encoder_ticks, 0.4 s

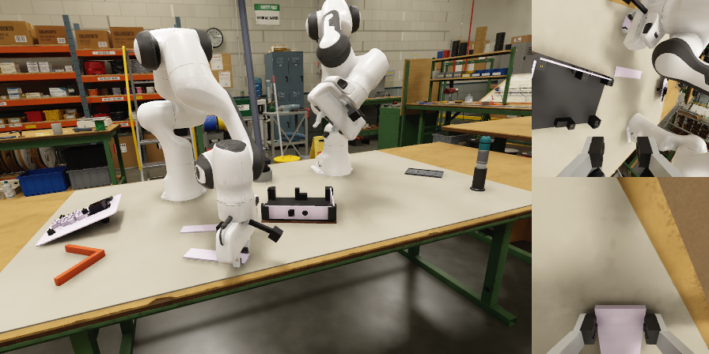R joints 4 38 6 118 -8 25 -41, 633 -256 775, 0 0 -100, 83 -55 0, 42. L joints -8 -7 35 139 69 47 -23, 481 55 1044, 0 -70 -71, -1 -71 70, 30. Camera 1278 -384 1172, -91 29 -29, 32 95 -5
2092,2475,2114,3386,1958,2335,1584,42,1959,1965,2447,3630,2833,2578,1787,30

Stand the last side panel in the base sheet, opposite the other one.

2074,2389,2142,3411,1991,2396,1585,32,1959,1965,2447,3630,2833,2578,1787,30
